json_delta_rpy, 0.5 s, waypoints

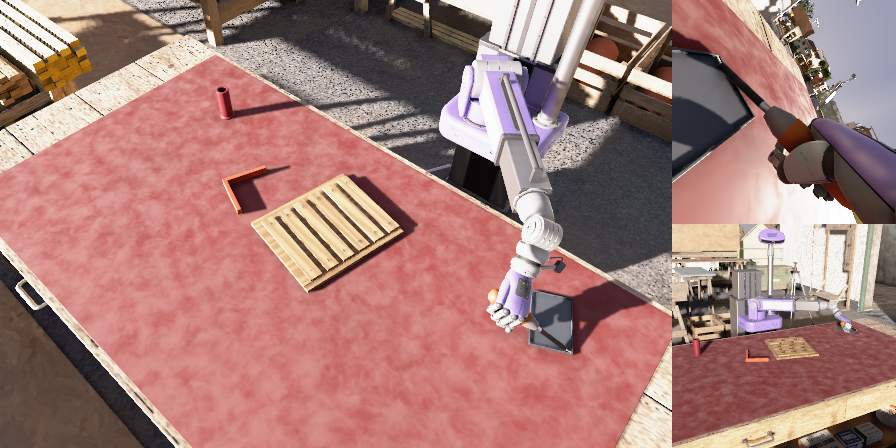R 712 408 20, 30 -27 -91, 84 52 12, 0, tips 36 65 102, 19 31 74, 5 29 74, -9 26 68, -20 27 67. Base. Camera 1391 503 1092, -48 -41 -77, -64 77 0

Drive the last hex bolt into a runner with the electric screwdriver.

{"arm": {"position": {"x": 0.5, "y": -1.5, "z": 11.5}, "rotation": {"roll": 0.3, "pitch": -1.8, "yaw": 0.8}, "thumb": {"thumb_x": -2.3, "thumb_y": 3.8, "thumb_z": -2.0}, "index": {"index_x": 0.4, "index_y": -0.9, "index_z": -7.0}, "middle": {"middle_x": 0.0, "middle_y": -0.1, "middle_z": -1.3}, "ring": {"ring_x": -0.2, "ring_y": 1.1, "ring_z": -9.9}, "little": {"little_x": 2.6, "little_y": 0.6, "little_z": -15.4}}, "base": {"forward": 0.1, "left": 0.2, "turn_left": 0.0}}
